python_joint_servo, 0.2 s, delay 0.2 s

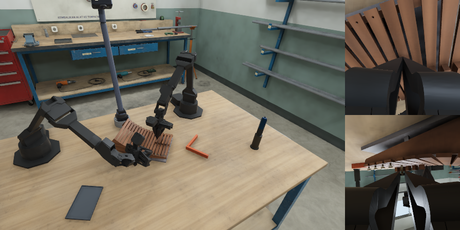R joints 41 43 80 80 61 -115, 376 31 60, -31 86 -40, -94 -33 2, 6. L joints 58 11 113 0 41 0, 280 114 48, 14 -23 -96, 85 53 0, 0. Camera 1048 -253 751, -72 43 -54, 49 87 4
right.servo_j([0.708, 0.757, 1.394, 1.393, 1.061, -2.010])
right.gripper.move(0.006)
left.servo_j([1.018, 0.188, 1.975, -0.001, 0.709, 0.000])
left.gripper.move(0.000)

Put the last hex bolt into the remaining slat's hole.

right.servo_j([0.707, 0.765, 1.394, 1.399, 1.060, -2.021])
right.gripper.move(0.001)
